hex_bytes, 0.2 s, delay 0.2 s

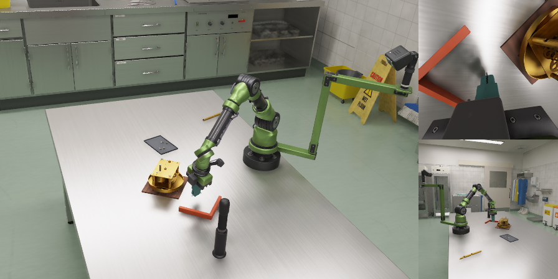R 17 1039 1402, -9 97 24, -69 -23 69, 1. Camera 1079, 3 50 87, 100 -7 0

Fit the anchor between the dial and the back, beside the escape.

80180B7EC8127FE80FFFF
